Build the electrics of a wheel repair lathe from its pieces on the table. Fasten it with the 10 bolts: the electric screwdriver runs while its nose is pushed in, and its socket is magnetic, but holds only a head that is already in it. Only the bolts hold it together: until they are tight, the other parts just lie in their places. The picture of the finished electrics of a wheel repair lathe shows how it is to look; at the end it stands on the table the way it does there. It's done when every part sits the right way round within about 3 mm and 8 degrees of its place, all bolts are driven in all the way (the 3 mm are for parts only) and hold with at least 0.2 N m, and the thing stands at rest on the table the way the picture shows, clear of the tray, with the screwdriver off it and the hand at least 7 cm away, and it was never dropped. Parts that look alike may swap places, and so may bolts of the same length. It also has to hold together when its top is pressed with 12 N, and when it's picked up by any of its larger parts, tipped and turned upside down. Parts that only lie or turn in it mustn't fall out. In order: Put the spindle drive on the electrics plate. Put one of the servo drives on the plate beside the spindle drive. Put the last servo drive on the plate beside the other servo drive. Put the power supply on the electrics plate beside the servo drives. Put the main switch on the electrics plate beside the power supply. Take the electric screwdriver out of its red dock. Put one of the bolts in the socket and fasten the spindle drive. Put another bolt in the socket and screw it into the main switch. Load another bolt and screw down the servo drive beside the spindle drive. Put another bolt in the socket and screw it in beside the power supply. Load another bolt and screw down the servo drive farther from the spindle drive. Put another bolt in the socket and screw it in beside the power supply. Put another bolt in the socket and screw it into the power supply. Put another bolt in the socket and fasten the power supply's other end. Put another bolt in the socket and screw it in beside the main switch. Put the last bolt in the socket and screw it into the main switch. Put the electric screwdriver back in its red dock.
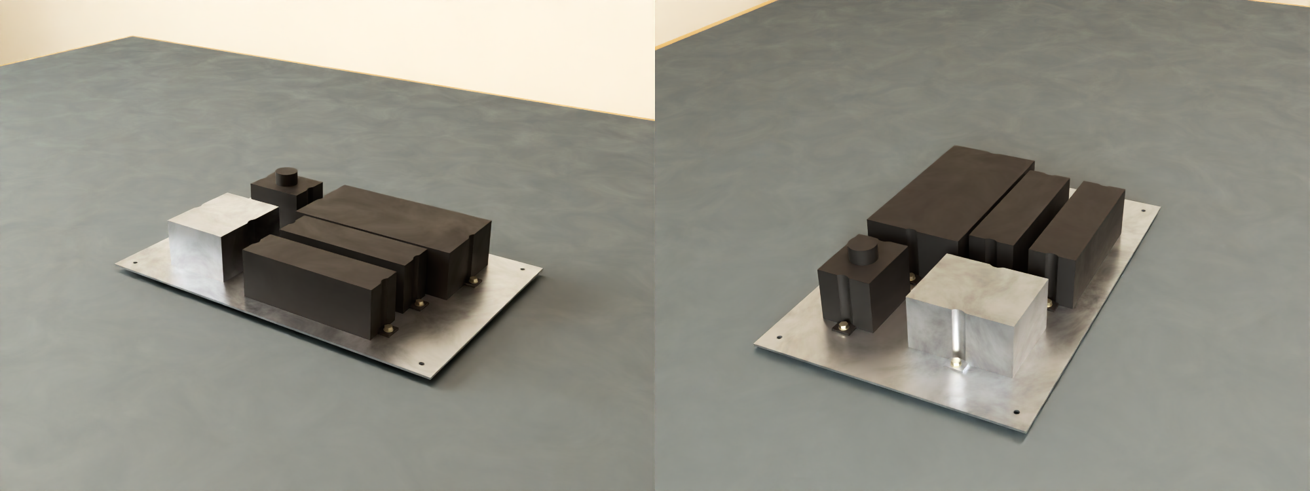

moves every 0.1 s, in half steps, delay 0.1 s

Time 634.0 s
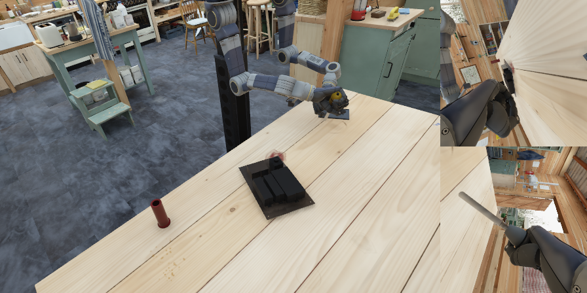C538 R601636455555550433583476550000t536565602i520535571m505534570r491530566l478529563e511636534 L606675510521549416598492520000t518460606i519448608m507454562r489457556l478459551e580640620

R559494548512466489500t498505496 L494496498496500499500
R555498548511466490500l502511484 L497496501497500501500
R544504546509470489500
R534510544508476491500m500509488r498513492
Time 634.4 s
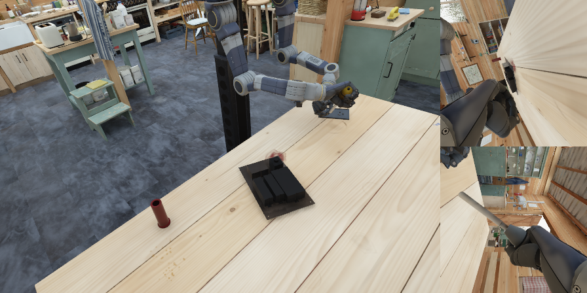C538 R613636464572549450568466565000t536566601i520535571m505534570r491530566l478529563e515633530 L605675510522547414598492520000t518460606i519448608m507454562r489457556l478459551e579640621

R520522542505486496500t498505498
R511530541
R502534537
R499528528
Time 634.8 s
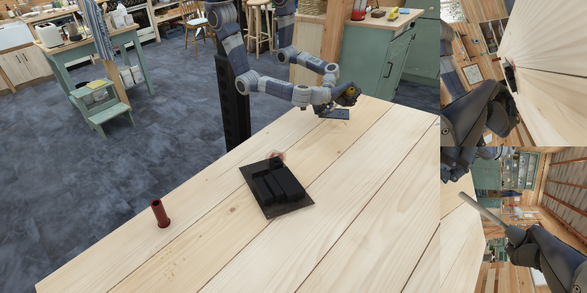C538 R619641474579547461559461571000t537565602i520535571m505534570r491530566l478529563e516634533 L605675510522547414598492520000t518460606i519448608m507454562r489457556l478459551e579640621

R497522519 Lt502484490
R497514512r499513491
R497508508
R497504505501500503500i501507482
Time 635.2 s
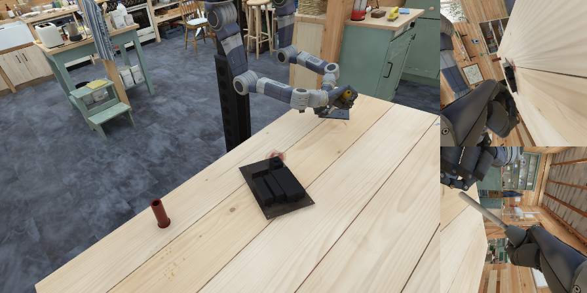C538 R619646478579547460559461571000t537565602i520535571m505534570r491530566l478529563e514635535 L605675510522547414598492520000t518460606i519448608m507454562r489457556l478459551e579640621

R497502505
R497500505
hold
hold
